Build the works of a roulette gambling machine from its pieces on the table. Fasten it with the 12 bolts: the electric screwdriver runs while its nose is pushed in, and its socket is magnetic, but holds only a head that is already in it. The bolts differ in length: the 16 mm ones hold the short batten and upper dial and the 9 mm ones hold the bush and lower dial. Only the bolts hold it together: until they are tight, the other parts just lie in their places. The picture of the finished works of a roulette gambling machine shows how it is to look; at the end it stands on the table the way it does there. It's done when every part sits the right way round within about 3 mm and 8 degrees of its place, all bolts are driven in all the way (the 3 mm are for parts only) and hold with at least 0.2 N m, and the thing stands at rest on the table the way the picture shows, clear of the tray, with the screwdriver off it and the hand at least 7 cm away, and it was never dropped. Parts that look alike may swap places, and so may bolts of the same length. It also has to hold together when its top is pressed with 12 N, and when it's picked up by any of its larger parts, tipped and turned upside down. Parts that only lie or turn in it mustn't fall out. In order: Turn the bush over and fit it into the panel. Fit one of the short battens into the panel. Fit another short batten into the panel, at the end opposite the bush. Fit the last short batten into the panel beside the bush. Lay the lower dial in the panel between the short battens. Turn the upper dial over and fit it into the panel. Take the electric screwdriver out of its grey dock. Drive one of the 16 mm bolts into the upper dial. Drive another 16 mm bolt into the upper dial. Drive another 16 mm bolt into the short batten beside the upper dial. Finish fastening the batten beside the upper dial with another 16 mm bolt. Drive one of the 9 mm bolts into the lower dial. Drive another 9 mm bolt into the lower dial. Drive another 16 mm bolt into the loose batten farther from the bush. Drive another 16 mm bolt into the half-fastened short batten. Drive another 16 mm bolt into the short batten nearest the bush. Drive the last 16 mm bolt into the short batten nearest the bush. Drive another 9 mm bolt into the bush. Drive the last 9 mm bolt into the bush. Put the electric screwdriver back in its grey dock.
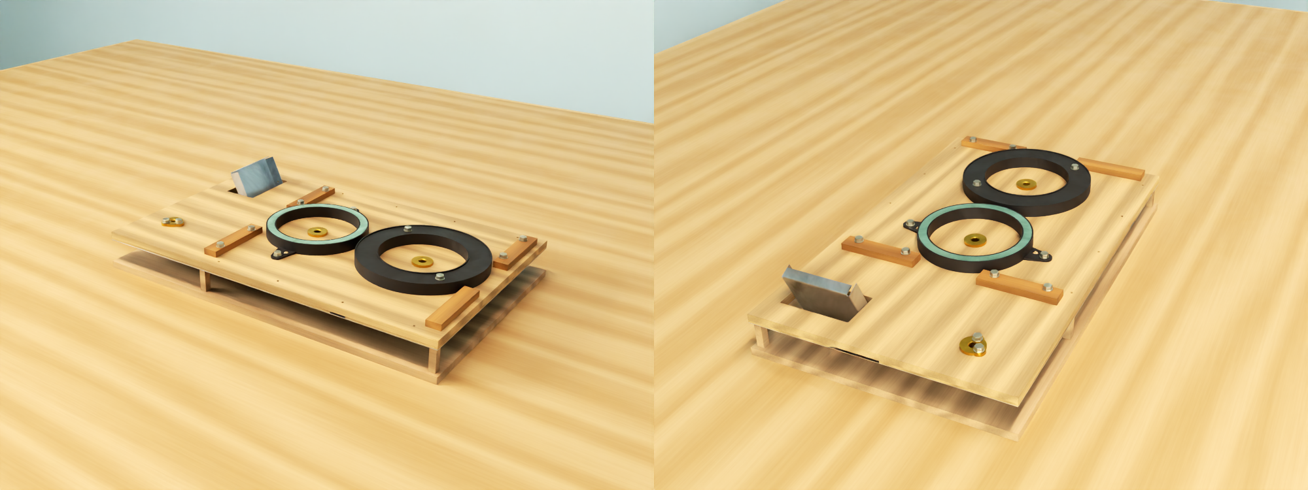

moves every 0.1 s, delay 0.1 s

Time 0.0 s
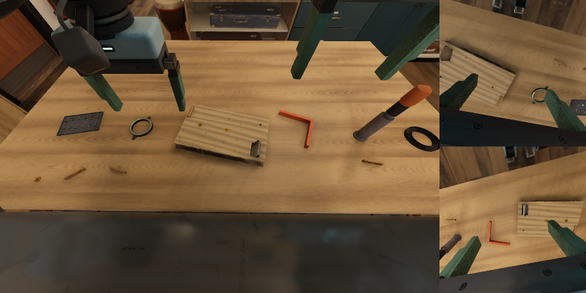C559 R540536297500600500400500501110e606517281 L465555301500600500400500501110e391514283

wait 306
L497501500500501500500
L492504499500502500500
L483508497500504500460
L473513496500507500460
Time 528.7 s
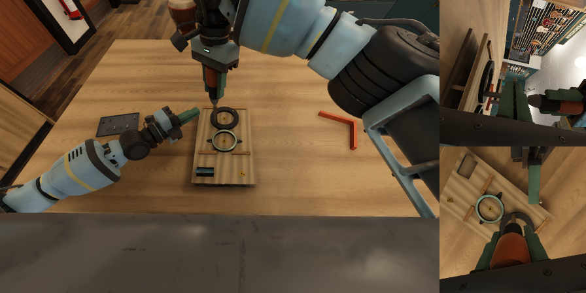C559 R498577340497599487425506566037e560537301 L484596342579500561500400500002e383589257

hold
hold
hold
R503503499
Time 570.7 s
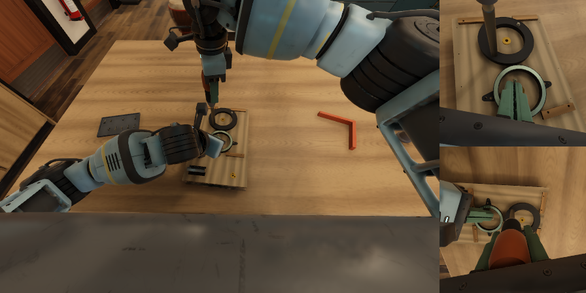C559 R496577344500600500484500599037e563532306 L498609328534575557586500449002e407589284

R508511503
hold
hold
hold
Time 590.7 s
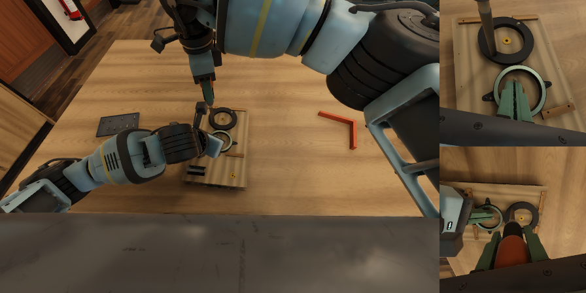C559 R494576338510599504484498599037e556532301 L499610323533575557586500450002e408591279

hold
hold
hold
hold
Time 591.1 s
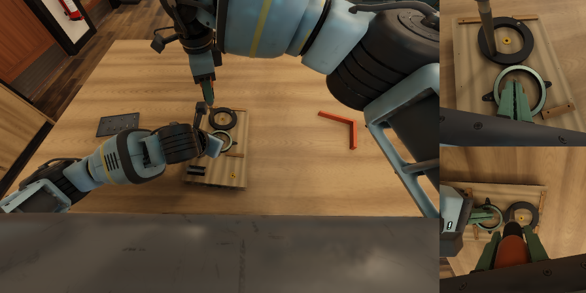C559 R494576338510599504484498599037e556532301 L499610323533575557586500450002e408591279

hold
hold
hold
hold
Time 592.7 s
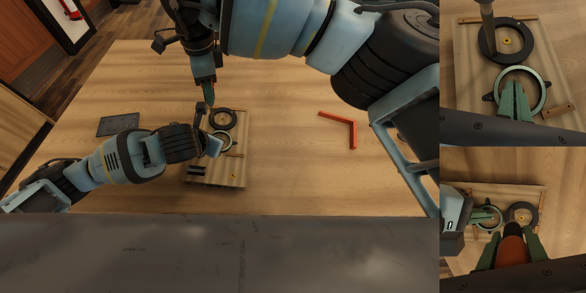C559 R495576337509599506484495599037e559532301 L499610323533575557586500450002e409591279

R500500499500500503500
hold
hold
hold
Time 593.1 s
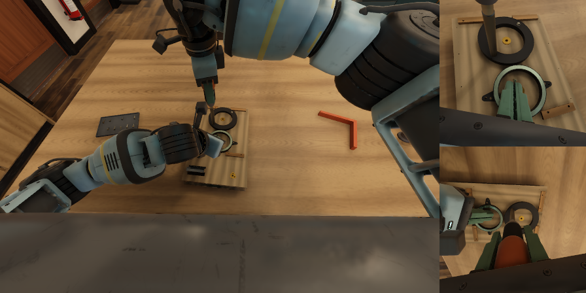C559 R495576337508599507484495599037e560532301 L499610323533575557586500449002e409591278

hold
hold
hold
hold
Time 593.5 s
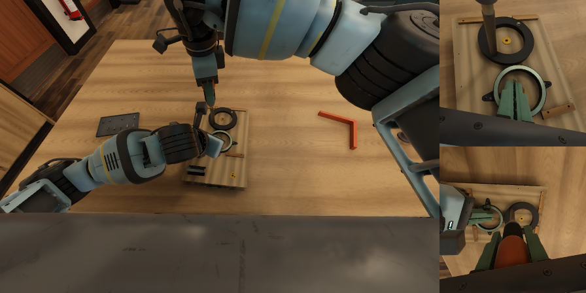C559 R495576337508599507484495599037e560532301 L499610323533575557586500449002e409591278

hold
hold
hold
hold
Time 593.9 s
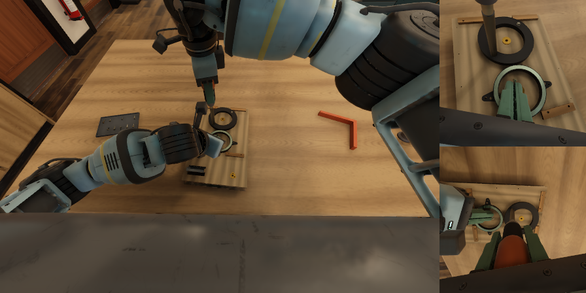C559 R495576337508599507484494599037e560532301 L499610323533575557586500449002e409591278

hold
hold
hold
hold
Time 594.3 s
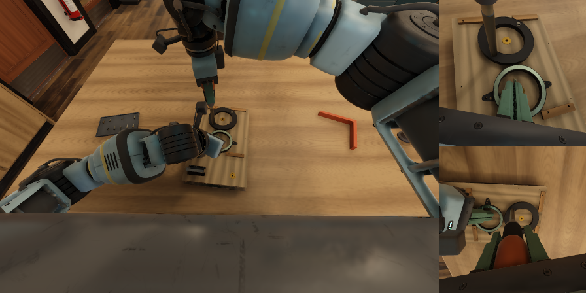C559 R495576337508599507484494599037e560532301 L499610323533575557586500450002e409591278

R500500500500500502500
R501500500500500503500
R501500500500500503500
R501500500500500503500
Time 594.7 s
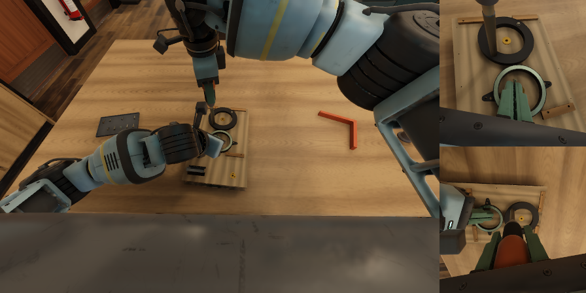C559 R495576337506600507484494599037e562532301 L499610323533575557586500449002e409591278

R502500499501499504500
hold
R502501500
R501501500500500502500
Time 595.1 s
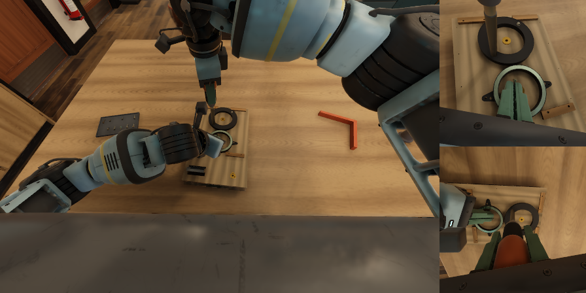C559 R496576336504600508484492598037e563533301 L499610323533575557586500449002e409591278

hold
hold
hold
hold
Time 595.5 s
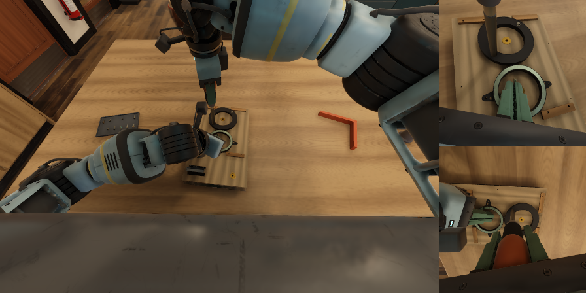C559 R496576336503600508484493598037e564533301 L499610323533575557586500449002e409591278

hold
hold
hold
hold
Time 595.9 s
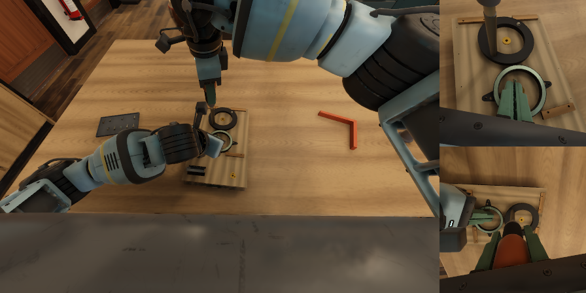C559 R496576336503600508484492598037e564533301 L499610323533575557586500449002e409591278

hold
hold
hold
hold
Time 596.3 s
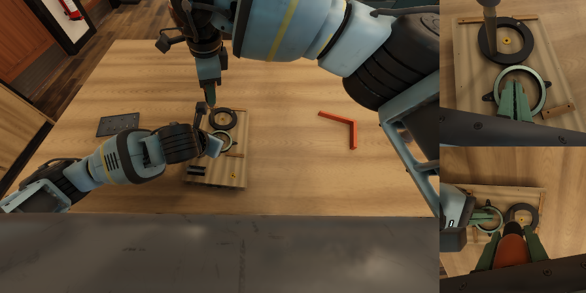C559 R496576336503600508484492598037e564533301 L499610323533575557586500449002e409591278

hold
R501501500
hold
hold
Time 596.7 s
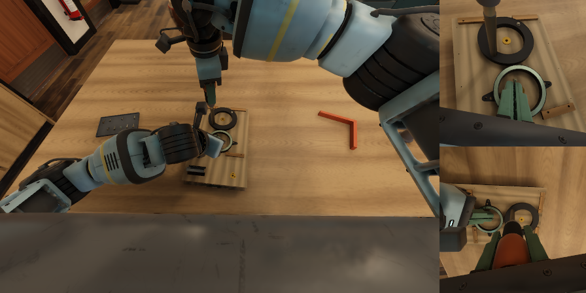C559 R496576336503600508484492598036e564533301 L499610323533575557586500449002e409591278

hold
hold
hold
R501502501
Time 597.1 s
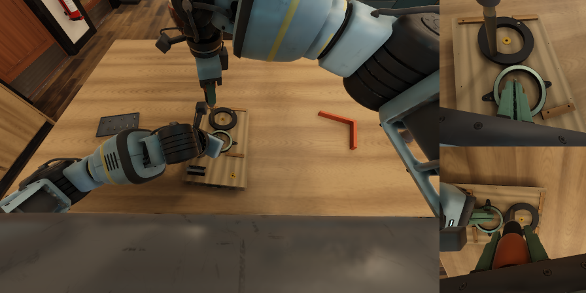C559 R496576336503600508484492598037e564533301 L499610323533575557586500449002e409591278

R501501500
hold
R500501500
hold
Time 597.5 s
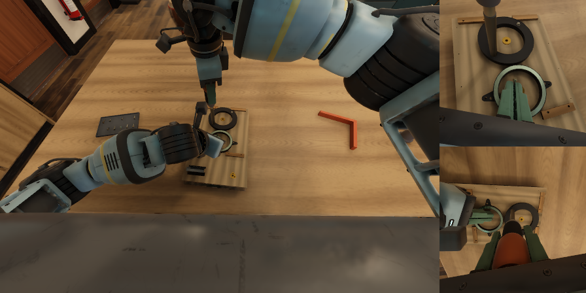C559 R496576336503600509484492598037e564533301 L499610323533575557586500449002e409591278

R500502501
hold
hold
hold
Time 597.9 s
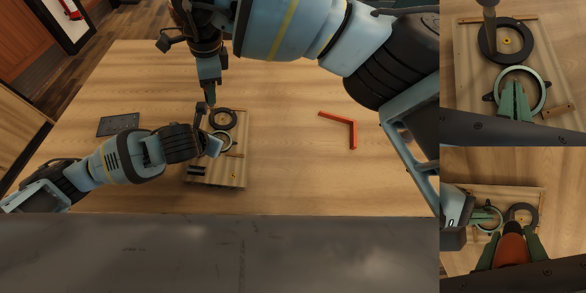C559 R496576336503600508484492598037e564533301 L499610323533575557586500450002e409591278

R500501500
hold
R500502500
R500501500
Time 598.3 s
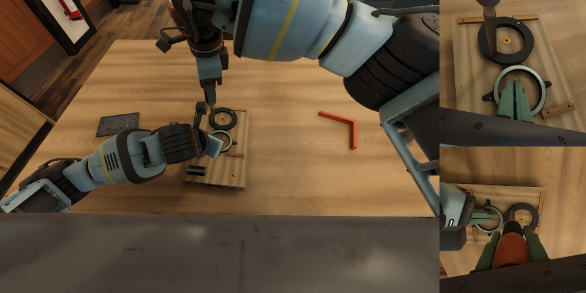C559 R496576336503600509484492598037e564533301 L499610323533575557586500449002e409591278

R500502501
R500502501
hold
hold
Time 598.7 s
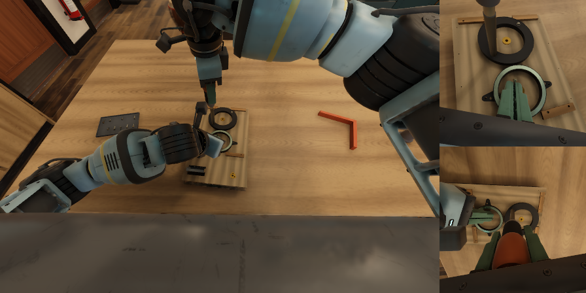C559 R496576336503600509484492598036e564533301 L499610323533575557586500450002e409591278

hold
hold
hold
hold
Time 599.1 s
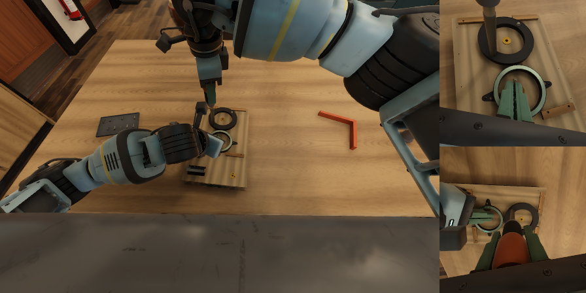C559 R496576336503600509484492598037e564533301 L499610323533575557586500450002e409591278

hold
hold
hold
hold
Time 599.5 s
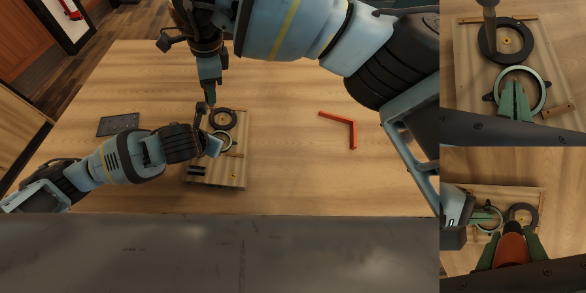C559 R496576336503600509484492598037e564533301 L499610323533575557586500450002e409591278

hold
hold
R498502502498500499500
R497502503497500498500
